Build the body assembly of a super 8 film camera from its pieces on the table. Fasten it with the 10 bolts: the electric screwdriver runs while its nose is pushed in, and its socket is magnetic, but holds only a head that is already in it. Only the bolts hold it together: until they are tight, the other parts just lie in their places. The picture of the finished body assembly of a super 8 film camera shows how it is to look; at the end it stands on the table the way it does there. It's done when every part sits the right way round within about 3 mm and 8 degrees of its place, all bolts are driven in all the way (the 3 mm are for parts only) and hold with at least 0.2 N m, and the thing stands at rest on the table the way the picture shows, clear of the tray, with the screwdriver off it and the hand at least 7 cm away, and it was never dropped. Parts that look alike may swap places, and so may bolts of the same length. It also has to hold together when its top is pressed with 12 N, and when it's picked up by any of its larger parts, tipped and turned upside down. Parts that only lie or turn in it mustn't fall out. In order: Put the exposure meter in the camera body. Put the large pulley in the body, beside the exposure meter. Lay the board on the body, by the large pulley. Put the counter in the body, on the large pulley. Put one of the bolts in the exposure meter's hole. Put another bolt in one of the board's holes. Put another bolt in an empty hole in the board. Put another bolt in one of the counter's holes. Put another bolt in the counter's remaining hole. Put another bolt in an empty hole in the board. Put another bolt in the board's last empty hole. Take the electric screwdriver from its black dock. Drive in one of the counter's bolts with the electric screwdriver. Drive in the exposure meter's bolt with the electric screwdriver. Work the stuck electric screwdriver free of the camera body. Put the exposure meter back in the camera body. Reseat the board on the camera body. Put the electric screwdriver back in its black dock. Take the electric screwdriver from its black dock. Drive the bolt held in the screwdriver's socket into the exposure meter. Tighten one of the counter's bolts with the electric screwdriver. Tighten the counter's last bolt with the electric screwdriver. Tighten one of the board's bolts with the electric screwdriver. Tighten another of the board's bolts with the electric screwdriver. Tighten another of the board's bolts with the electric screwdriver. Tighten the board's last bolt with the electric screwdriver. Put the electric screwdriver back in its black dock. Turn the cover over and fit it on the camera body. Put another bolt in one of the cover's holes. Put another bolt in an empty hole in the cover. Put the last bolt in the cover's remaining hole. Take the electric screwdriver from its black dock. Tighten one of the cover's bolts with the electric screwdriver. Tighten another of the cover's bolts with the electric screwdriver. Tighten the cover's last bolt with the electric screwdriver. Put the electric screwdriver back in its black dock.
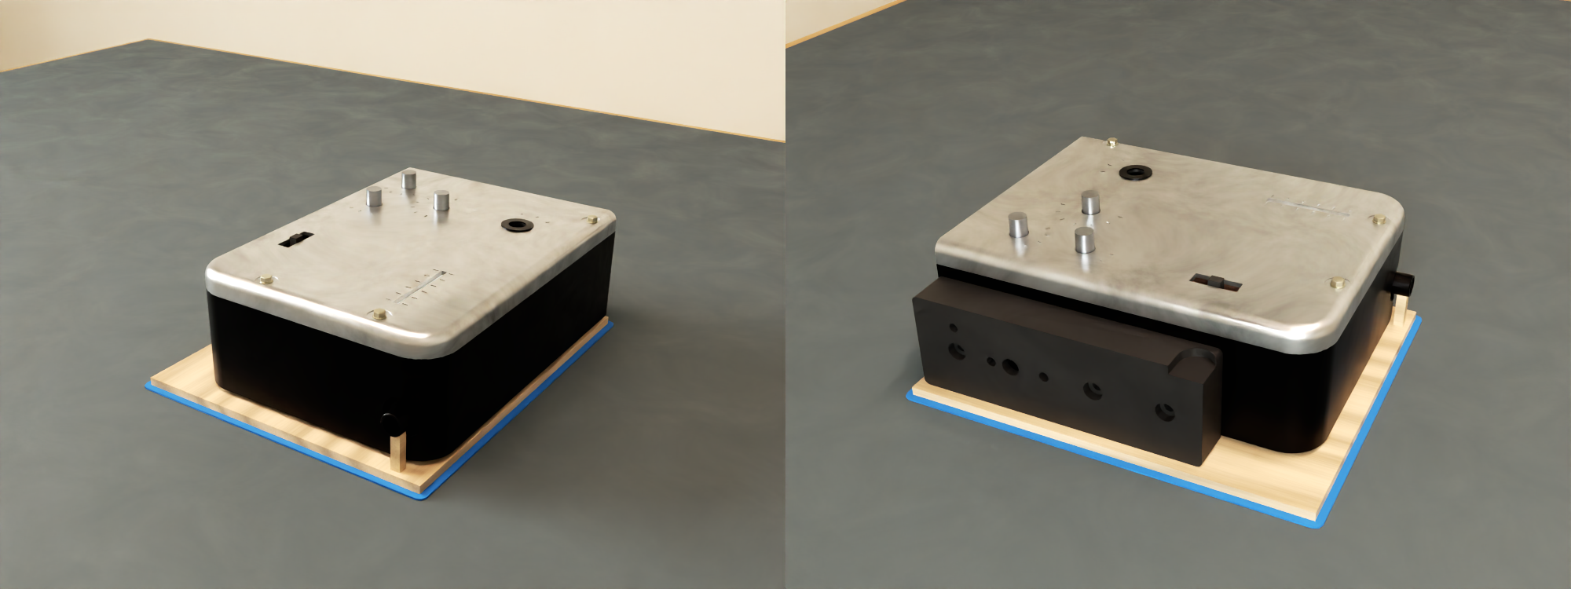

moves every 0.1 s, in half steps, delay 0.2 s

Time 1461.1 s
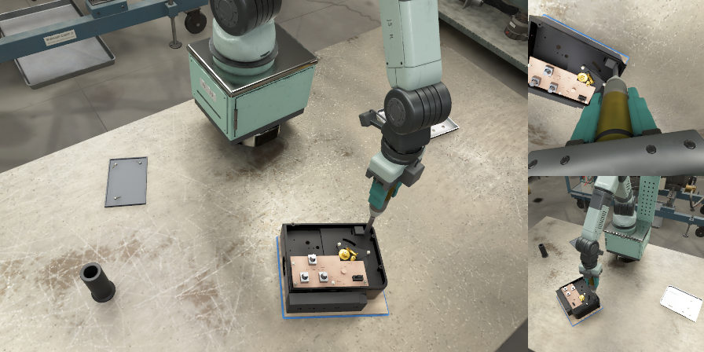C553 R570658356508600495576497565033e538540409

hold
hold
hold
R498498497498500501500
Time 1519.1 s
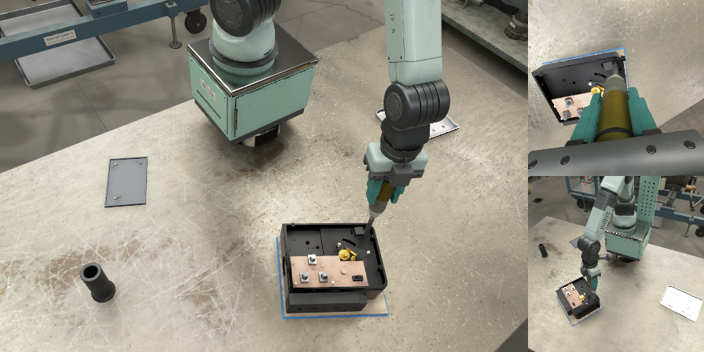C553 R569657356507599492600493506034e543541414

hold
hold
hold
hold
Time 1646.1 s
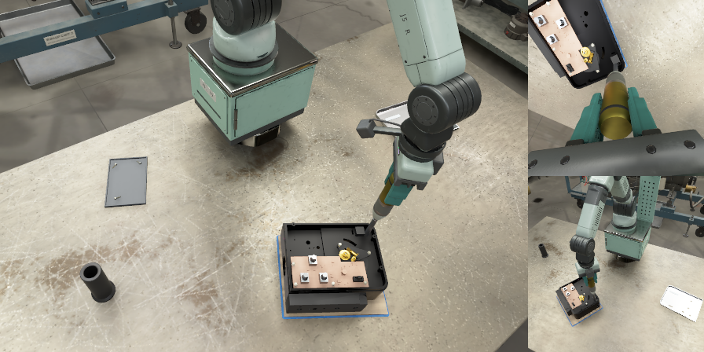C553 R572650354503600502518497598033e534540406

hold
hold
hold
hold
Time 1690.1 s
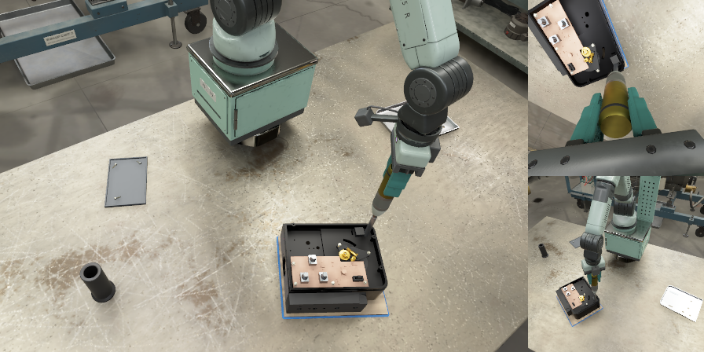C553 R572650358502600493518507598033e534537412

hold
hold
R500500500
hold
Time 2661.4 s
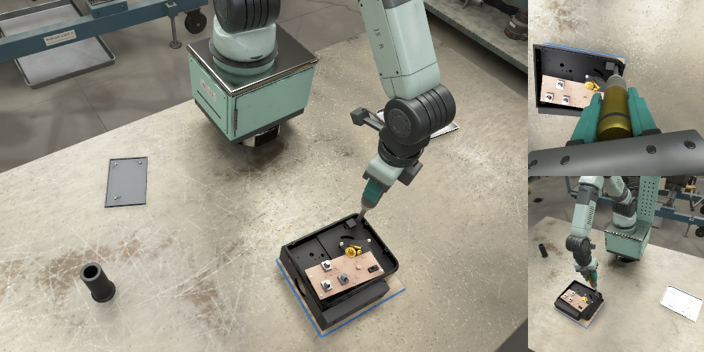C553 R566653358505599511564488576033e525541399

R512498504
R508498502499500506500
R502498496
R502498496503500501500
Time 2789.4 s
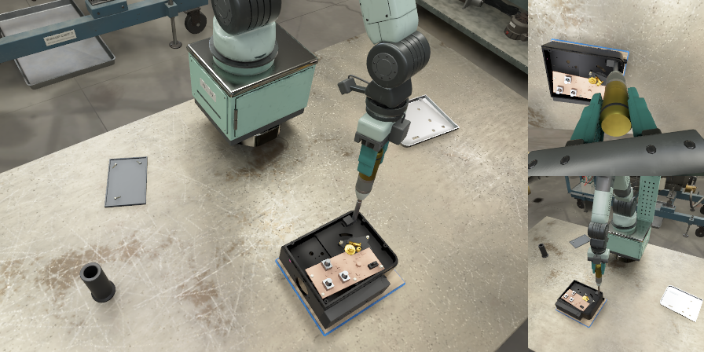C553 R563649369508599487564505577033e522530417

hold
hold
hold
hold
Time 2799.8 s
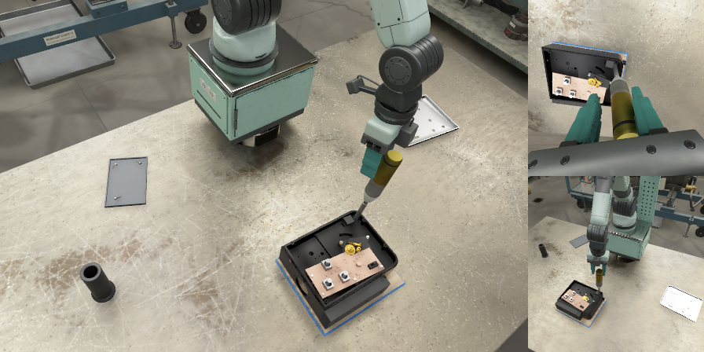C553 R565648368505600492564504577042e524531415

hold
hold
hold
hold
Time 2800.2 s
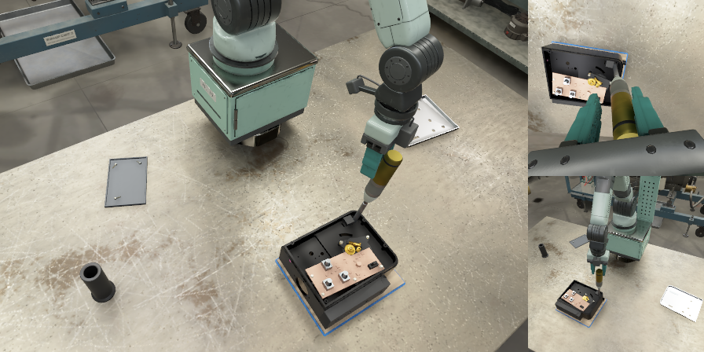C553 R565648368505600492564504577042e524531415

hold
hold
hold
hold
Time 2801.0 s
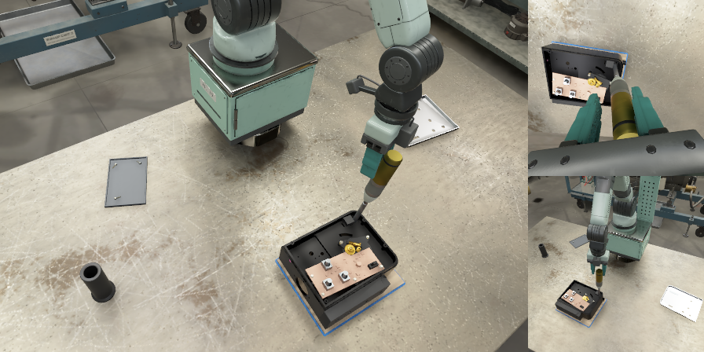C553 R565648368505600492564504577042e524531415

R505506497
R505506497501500502500
R503506498502500503500
R503508498
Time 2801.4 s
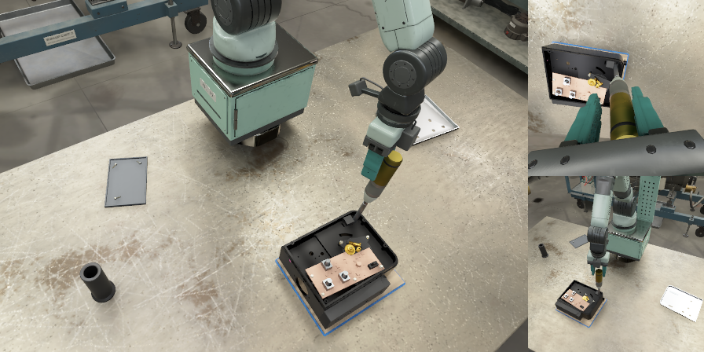C553 R566649368503600492564505577042e526532414

R505508497500500504500
R505508497500500504500
R505506497
R503506498502500503500
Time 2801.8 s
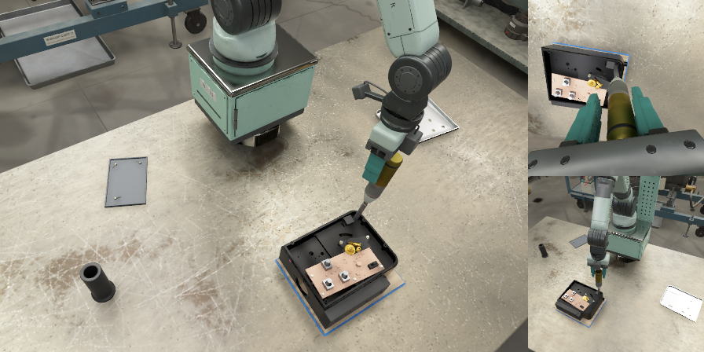C553 R567651367500600493564506577042e528534413

R503508498
R505508497500500504500
R505506497
R503506498500500504500
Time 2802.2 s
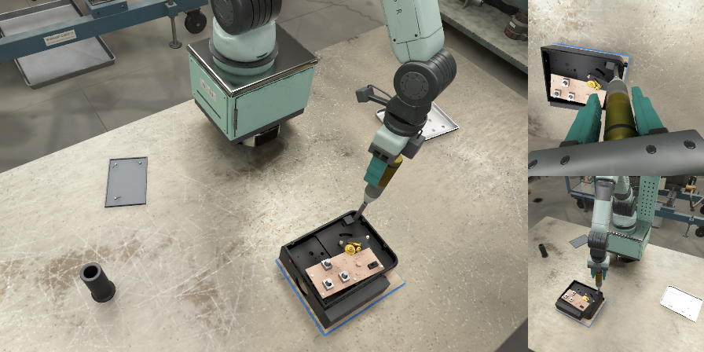C553 R568652367498600494564506577042e530535411

R503508498
R504508500502500503500
R506506499
R505506497502500503500
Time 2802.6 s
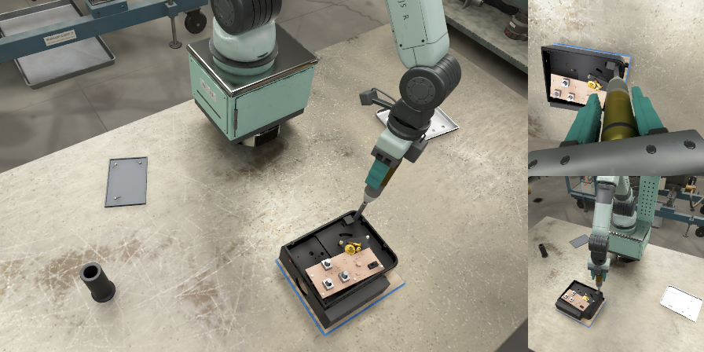C553 R569654366495600494564508577042e532537410

R503508498
R503506498499500503500
hold
hold
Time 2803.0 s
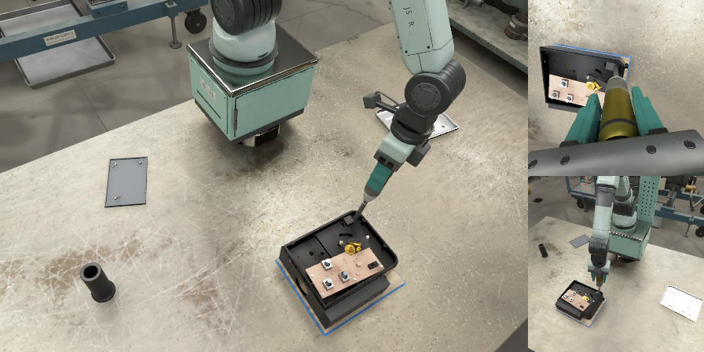C553 R570655366492600495564509577042e535539409

hold
hold
hold
hold
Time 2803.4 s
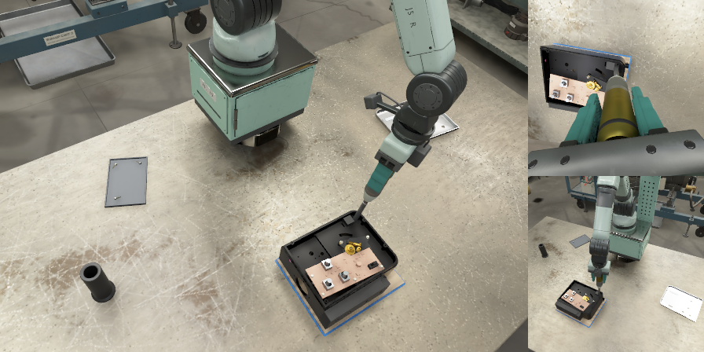C553 R570655365492600495564509577042e535539409

hold
hold
hold
hold
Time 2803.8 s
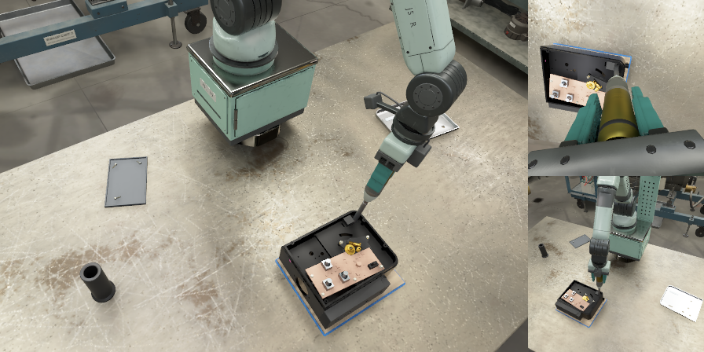C553 R570655365492600495564509577042e535539409

hold
hold
hold
hold
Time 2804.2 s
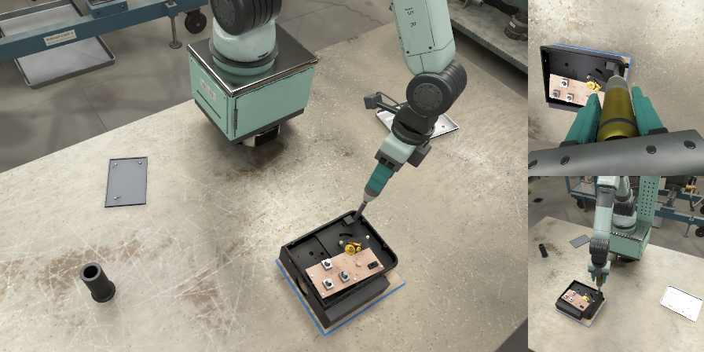C553 R570655365492600495564509577042e535539409

hold
hold
hold
hold
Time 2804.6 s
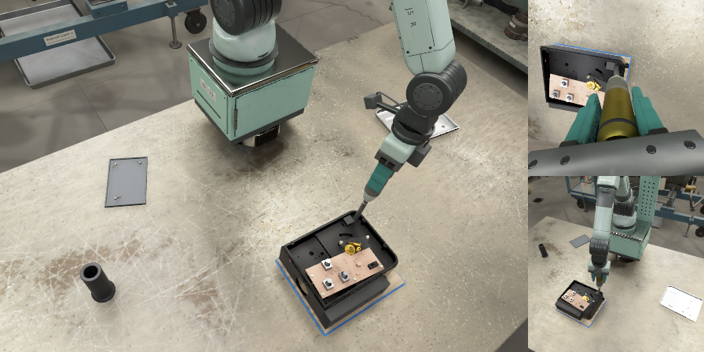C553 R570655365492600495564509577042e535539409

hold
hold
hold
hold
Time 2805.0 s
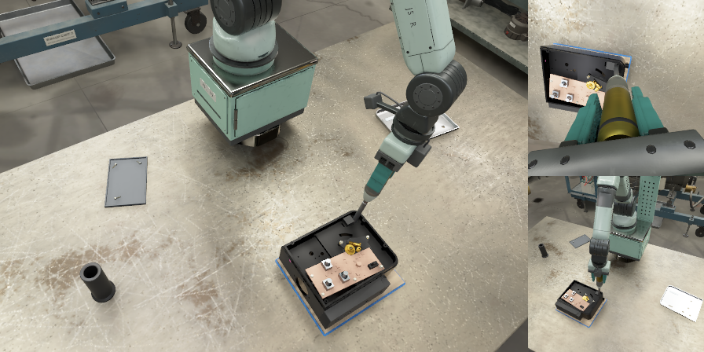C553 R570655365492600495564509577042e535539409

hold
hold
hold
hold
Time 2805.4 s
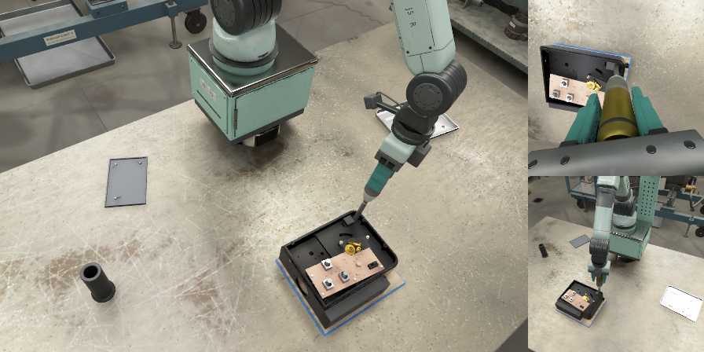C553 R570655365492600495564509577042e535539409

hold
hold
hold
R500500500501502502460
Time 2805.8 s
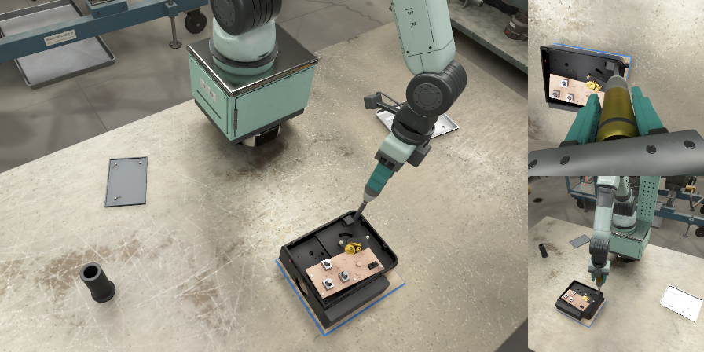C553 R570655365492600495564509577042e535539409

R500500500503502501460
R501502502502500499460
R500502500500500500465
hold
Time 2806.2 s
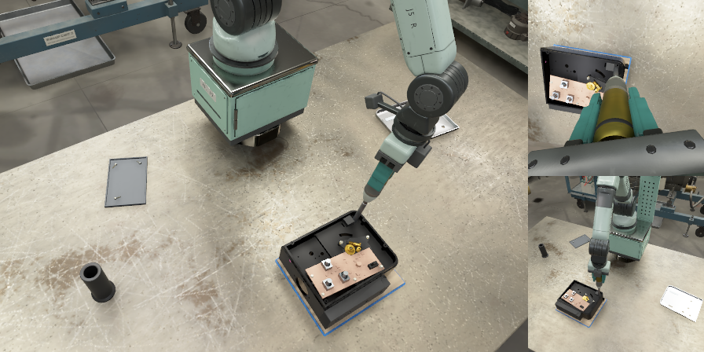C553 R570655365491600496564508576034e535539409

R500500500
hold
R501500502
R501502502
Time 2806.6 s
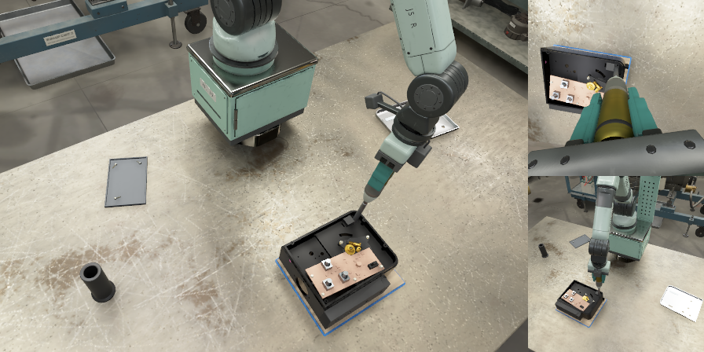C553 R570655366491600496564509576034e535539409

R501500502
R499500498
hold
hold
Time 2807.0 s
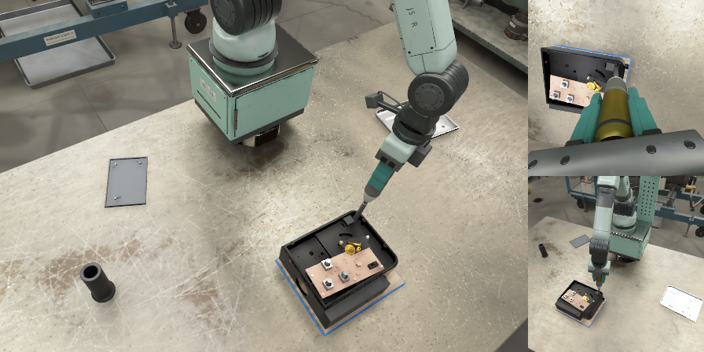C553 R570655366491600496564509576033e535539409

hold
hold
hold
hold
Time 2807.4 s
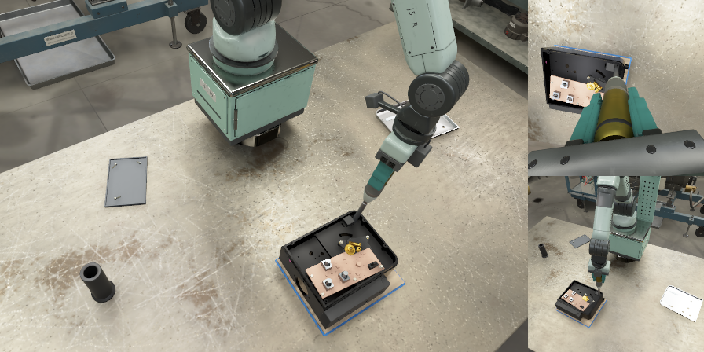C553 R570655366491600496564509576034e535539409

hold
hold
hold
hold
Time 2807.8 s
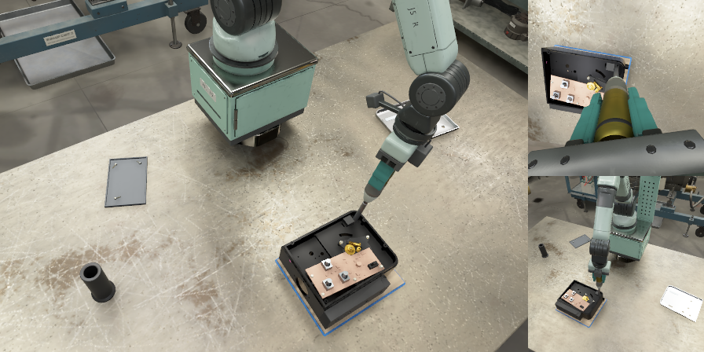C553 R570655366490599496564509576034e535539409

hold
hold
hold
hold
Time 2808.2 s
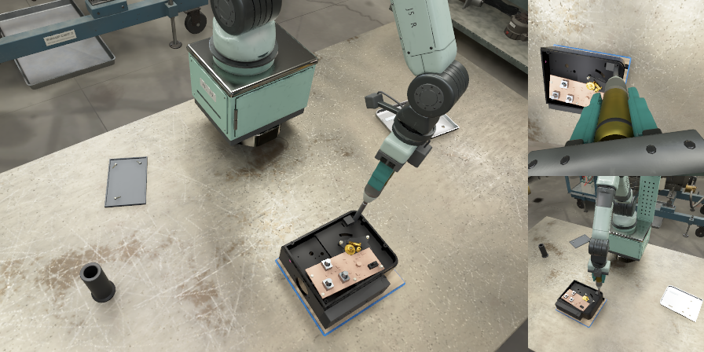C553 R570655366491600496564508576034e535539409

hold
hold
hold
hold
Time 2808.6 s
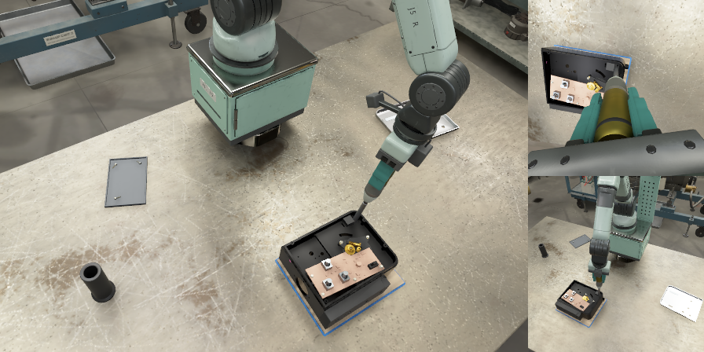C553 R570655366491599496564509576034e535539409

R501504502
hold
R500502500
hold
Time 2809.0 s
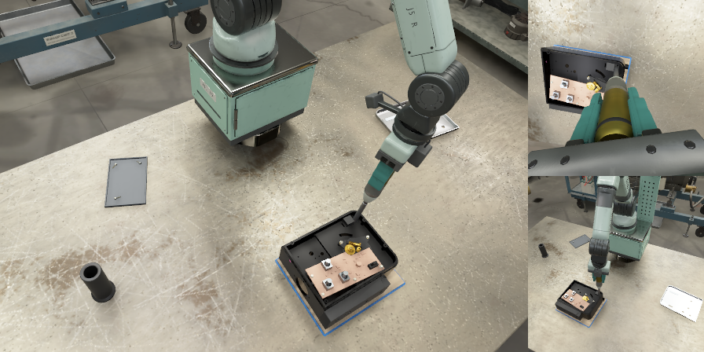C553 R570655366491600496564509576033e535539409

hold
hold
hold
R500504500
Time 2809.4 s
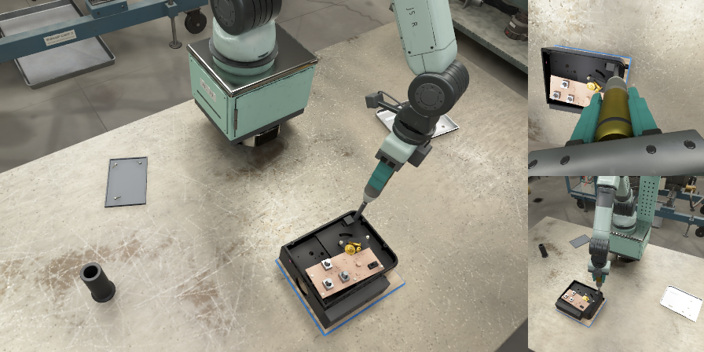C553 R570655366491600496564509576034e535539409

R502502503497500499500
R505500508494500501500
R506500510494500501500
R504502510493500500500
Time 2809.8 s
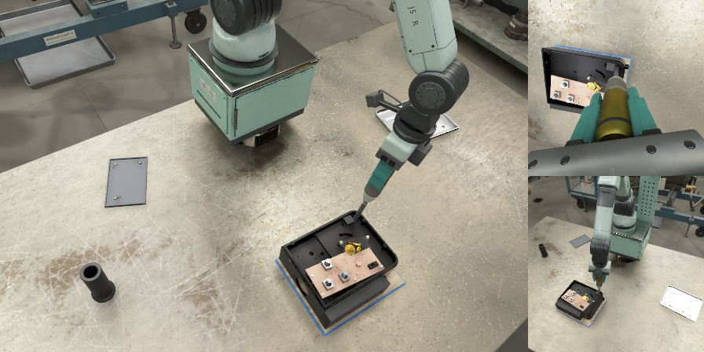C553 R570655366490599495564510576033e535539410

R499500510495498496500
R493500507497500492500
R493500507496500493500
R493498507497500492500
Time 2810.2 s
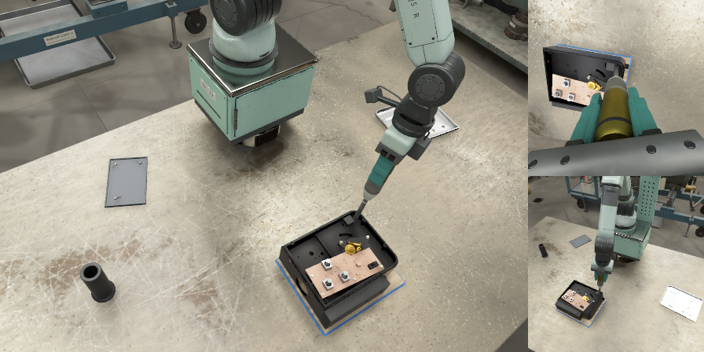C553 R570655368491599490564513576034e536537413

R494500506499500494500
hold
R501500506499498498500
R507502507497500502500
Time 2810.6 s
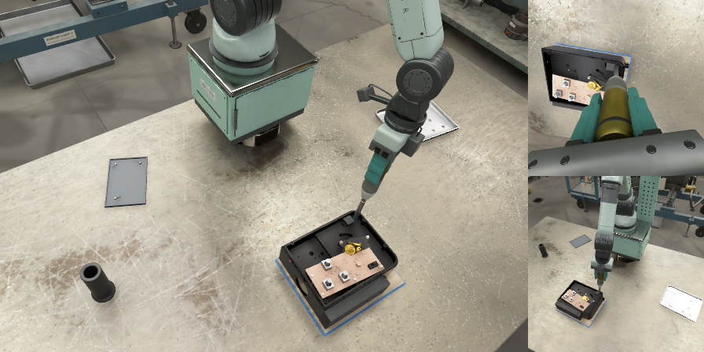C553 R568655369495599488564512576034e533535414

R507500507498502504500
R507502507498500504500
R504500507
R503500505498500501500
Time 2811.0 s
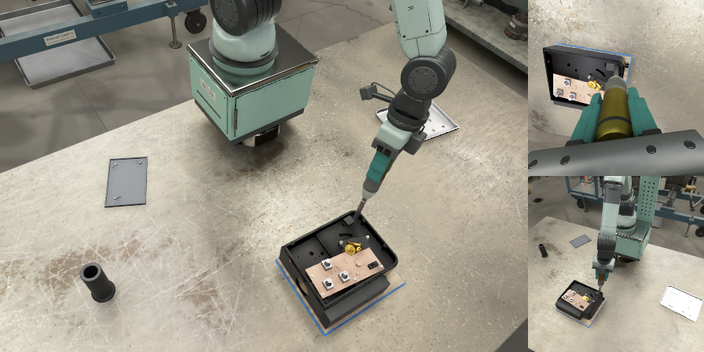C553 R569654369493599487564515575033e535535415

R500500504499500498500
R497500502501498494500
R494498501501498494500
R494498501501500494500
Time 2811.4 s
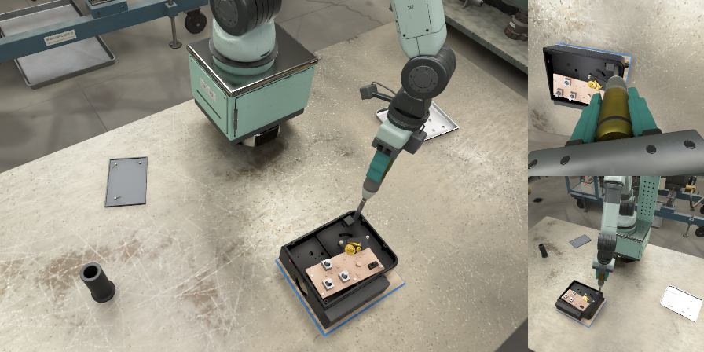C553 R569654369494599487565514575034e535535416

R496500500504500495500
hold
R503500508498498501500
R504500510497498502500
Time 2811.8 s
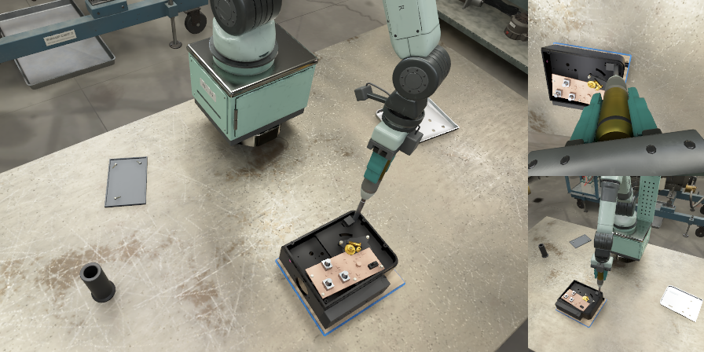C553 R568654369497599488565511576033e532535414

hold
R500500504
hold
hold
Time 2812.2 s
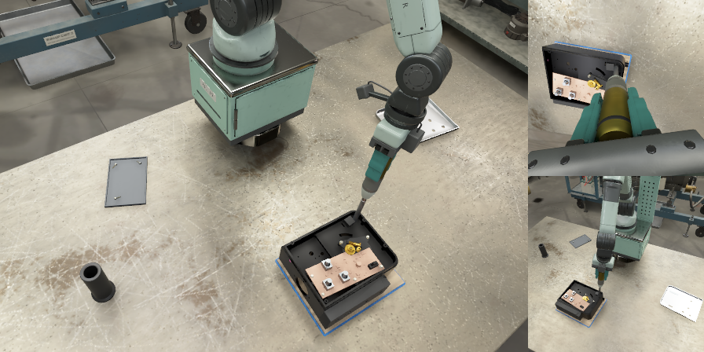C553 R568654369496599486564513576033e533535416

hold
R501500506
R500500504
R499500503502500499500
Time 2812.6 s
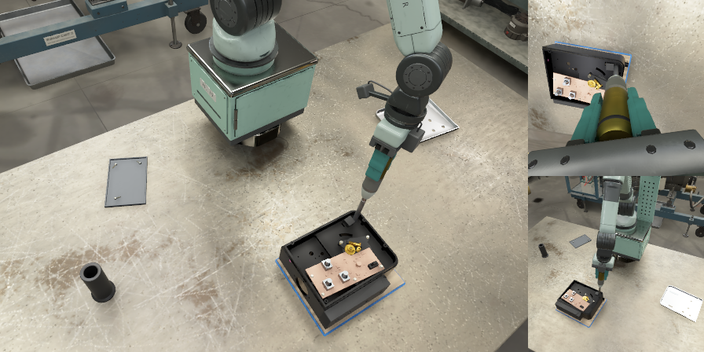C553 R569653370495599486564514576033e533534416

hold
hold
hold
hold
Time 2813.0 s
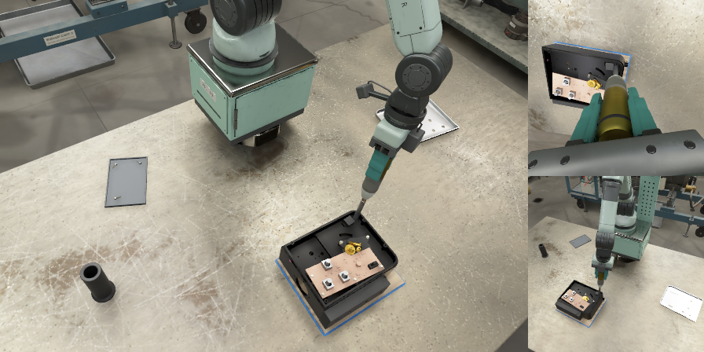C553 R568653369496599487564512576033e532534415

hold
hold
hold
hold
